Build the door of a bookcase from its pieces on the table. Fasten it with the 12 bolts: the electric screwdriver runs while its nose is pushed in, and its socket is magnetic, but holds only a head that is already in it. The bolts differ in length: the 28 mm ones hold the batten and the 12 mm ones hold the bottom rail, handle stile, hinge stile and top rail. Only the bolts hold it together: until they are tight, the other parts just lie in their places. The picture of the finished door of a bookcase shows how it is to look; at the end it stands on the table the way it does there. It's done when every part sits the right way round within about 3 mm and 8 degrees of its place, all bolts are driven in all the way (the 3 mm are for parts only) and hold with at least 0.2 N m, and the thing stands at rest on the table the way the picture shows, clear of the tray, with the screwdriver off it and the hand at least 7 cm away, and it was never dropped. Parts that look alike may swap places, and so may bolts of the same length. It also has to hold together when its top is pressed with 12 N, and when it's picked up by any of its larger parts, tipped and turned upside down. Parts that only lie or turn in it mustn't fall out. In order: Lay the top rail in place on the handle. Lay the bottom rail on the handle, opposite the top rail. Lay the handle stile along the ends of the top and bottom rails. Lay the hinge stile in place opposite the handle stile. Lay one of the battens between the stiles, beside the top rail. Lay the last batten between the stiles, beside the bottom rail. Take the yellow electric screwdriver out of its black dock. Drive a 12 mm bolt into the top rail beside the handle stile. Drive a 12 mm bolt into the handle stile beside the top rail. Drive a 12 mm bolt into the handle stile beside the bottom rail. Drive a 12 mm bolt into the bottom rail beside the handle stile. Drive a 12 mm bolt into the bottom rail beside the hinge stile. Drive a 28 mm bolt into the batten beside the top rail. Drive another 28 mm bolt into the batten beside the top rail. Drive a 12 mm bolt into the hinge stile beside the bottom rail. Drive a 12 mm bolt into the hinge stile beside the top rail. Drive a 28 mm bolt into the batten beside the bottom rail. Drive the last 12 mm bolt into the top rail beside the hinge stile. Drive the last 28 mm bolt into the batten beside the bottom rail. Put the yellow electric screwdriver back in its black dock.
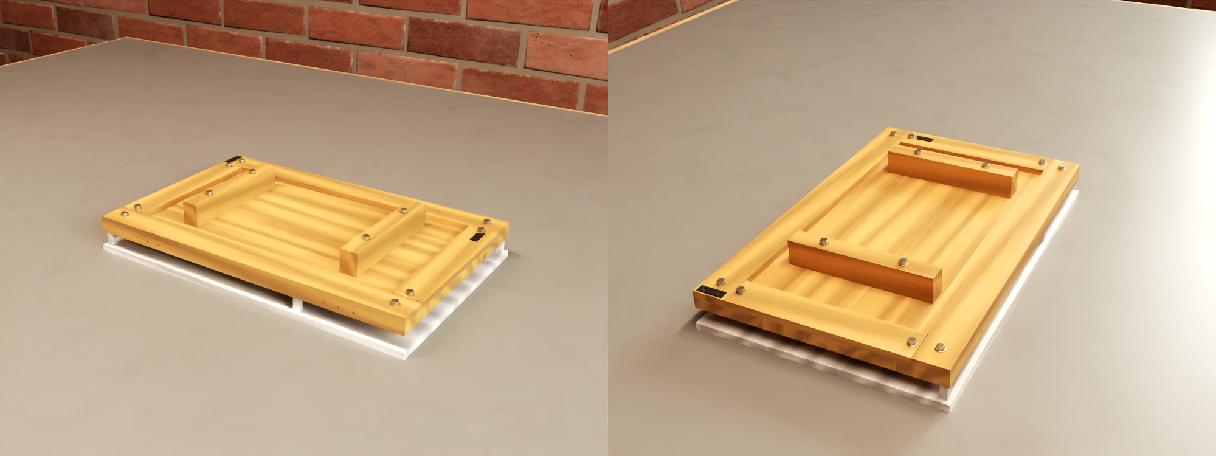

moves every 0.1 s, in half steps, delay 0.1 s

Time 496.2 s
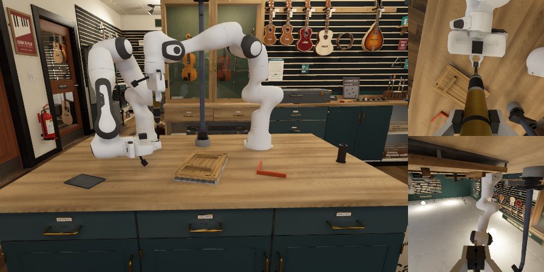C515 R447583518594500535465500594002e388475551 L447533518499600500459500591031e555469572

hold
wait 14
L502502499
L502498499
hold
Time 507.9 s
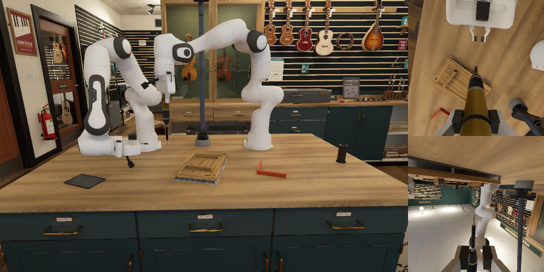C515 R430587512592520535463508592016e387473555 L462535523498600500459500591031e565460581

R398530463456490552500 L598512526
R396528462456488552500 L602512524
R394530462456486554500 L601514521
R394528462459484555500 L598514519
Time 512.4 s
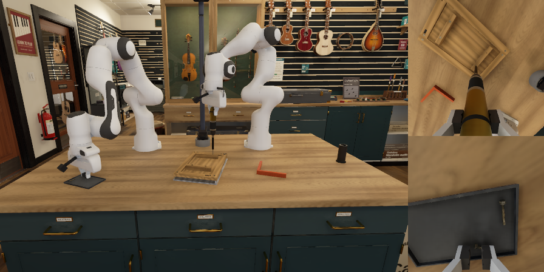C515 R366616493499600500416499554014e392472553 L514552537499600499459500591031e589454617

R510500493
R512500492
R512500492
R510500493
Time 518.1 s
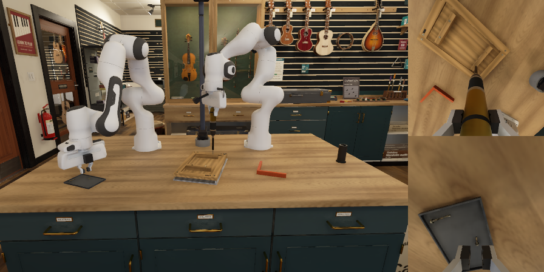C515 R367610494500600500562500578014e408470552 L514553537499600499458500591031e589454617

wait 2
L500500500
L500506500
L500510500
L500512500
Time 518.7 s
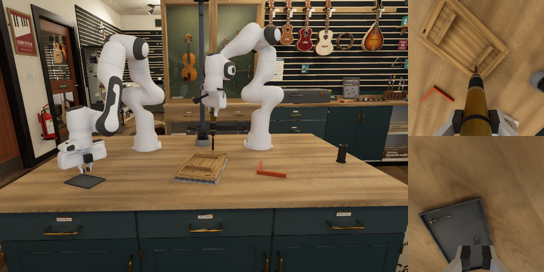C515 R367610494500600500562500578014e408470552 L514554537499600499459500591031e589454616

L500512500
L500512500
L500510500
L500510500
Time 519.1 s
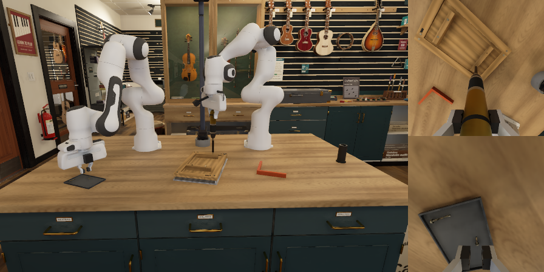C515 R367610494500600500562500578014e408470552 L514557537499600499458500591031e588453614

L500512500
L502512499
L503512501
hold
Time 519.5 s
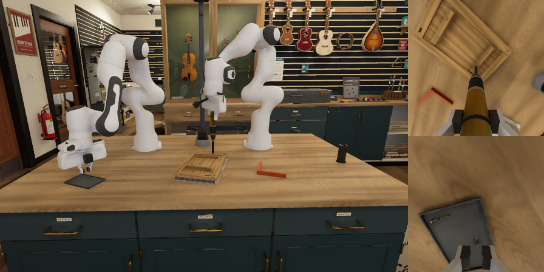C515 R367610494500600500562500578014e408470552 L514559537499600500459500591031e588453614

L501508502
hold
L500510500
hold
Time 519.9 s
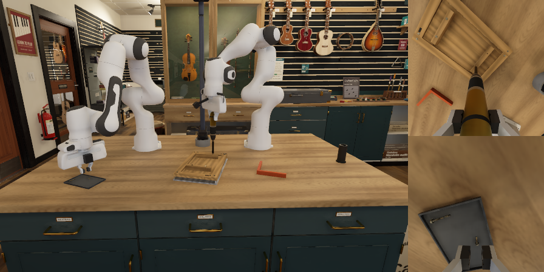C515 R367610494500600500562500578014e408470552 L514559537499600499458500591031e587453613

hold
L503510501
hold
hold
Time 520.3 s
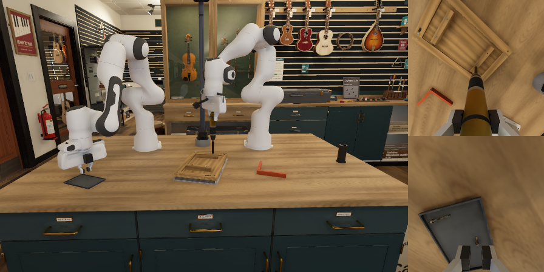C515 R367610494500600500562500578014e408470552 L514559537499600500458500591031e587453613

hold
L501510502
hold
hold
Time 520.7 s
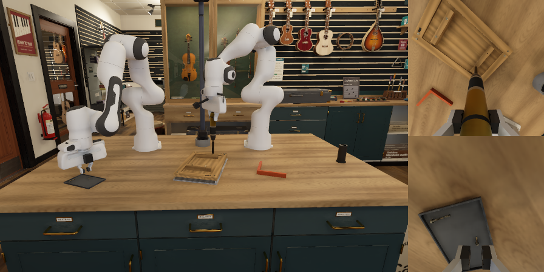C515 R367610494500600500562500578014e408470552 L514559537499600499458500591031e587453613

hold
hold
hold
hold
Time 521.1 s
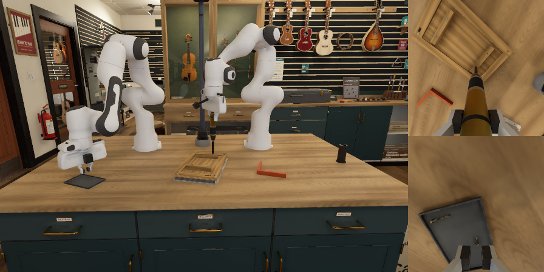C515 R367610494500600500562500578014e408470552 L514559537499600499458500591031e587453613

L502510499
hold
hold
L501510502
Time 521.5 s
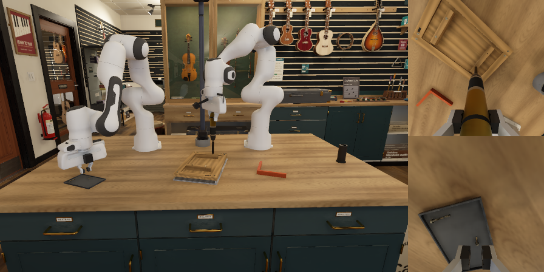C515 R367610494500600500562500578014e408470552 L514559537499600500458500591031e587453613

hold
hold
hold
hold
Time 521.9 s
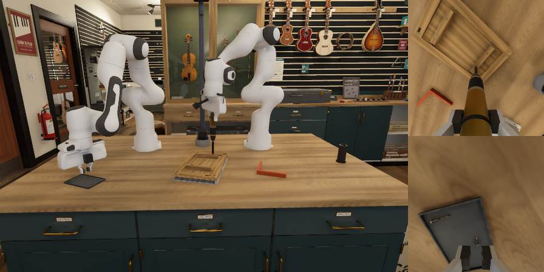C515 R367610494500600500562500578014e408470552 L514559537499600500458500591031e587453613

hold
hold
hold
hold
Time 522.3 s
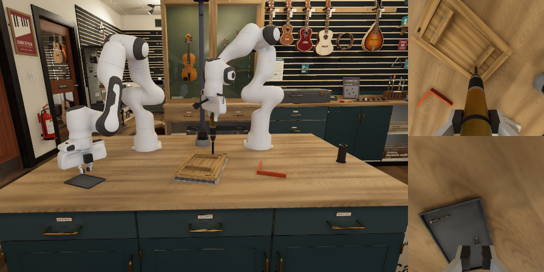C515 R367610494500600500562500578014e408470552 L514560537499600500458500591031e587453613

hold
L503510501
hold
hold
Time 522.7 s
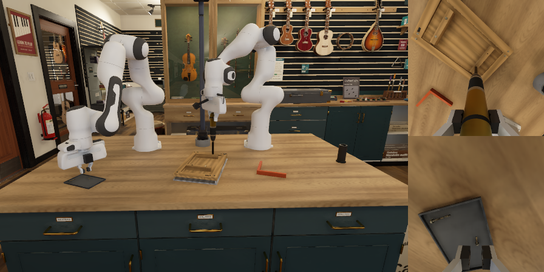C515 R367610494500600500562500578014e408470552 L514560537499600500458500591031e587453613

R500504500500498500495
R505514496500494500500
R507524496500492500500
R507526496500492500500
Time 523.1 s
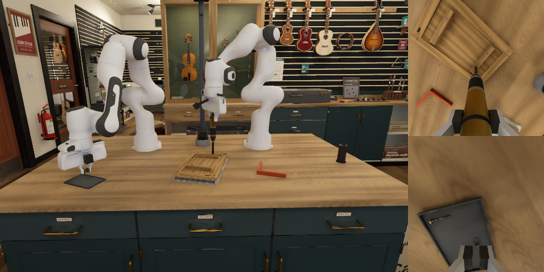C515 R368612493500600500560500580008e408472550 L514560537499600500458500591031e587453613

R503524497500494500500
R503518497500496500500
R502512499
R502508499 L501510502
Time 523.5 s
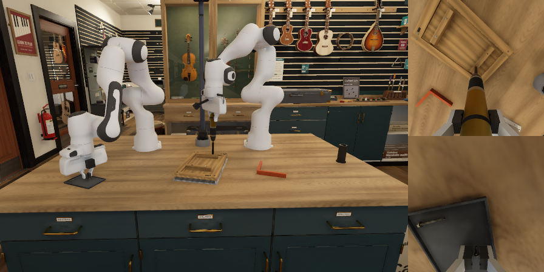C515 R369616493500600500557500582008e407475547 L514560537499600499458500591031e587453613

hold
hold
hold
hold
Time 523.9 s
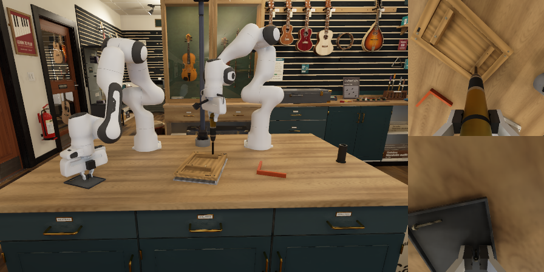C515 R369617492500600500557500582008e407475547 L514560537499600499458500591031e587453613

hold
L502510499
hold
L503510501
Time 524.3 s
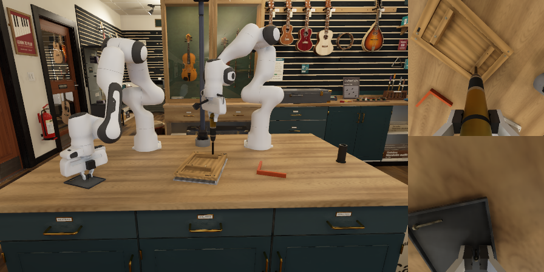C515 R369617492500600500557500582008e407475547 L514560537499600500458500591031e587453612

hold
L501510502
hold
hold
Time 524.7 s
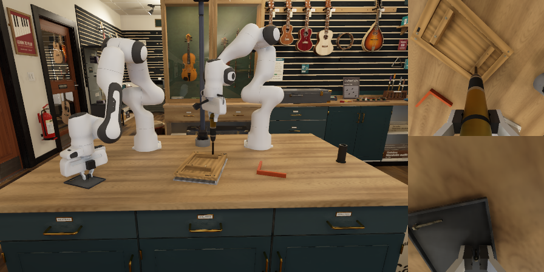C515 R369617492500600500557500582008e407475547 L514560537499600500458500591031e587453613

hold
hold
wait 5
L503510501500498500500
R500502500 L503510501500490500500
